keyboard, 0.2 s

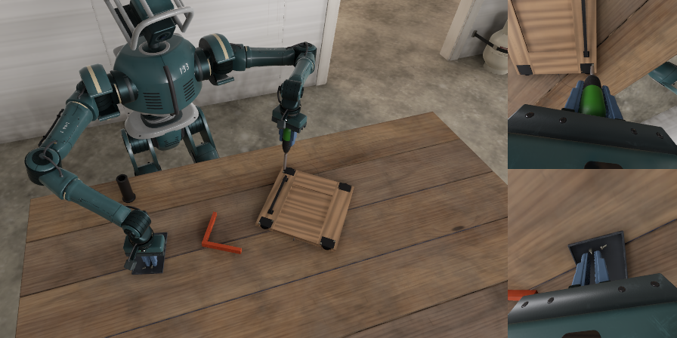R -318 1066 593, 0 100 1, -100 0 -2, 10. L 121 908 987, 0 100 -1, -81 0 59, 32. Base. Camera 1847, 0 73 68, 100 0 0

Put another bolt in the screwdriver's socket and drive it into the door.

R> f4 e1 L> x32
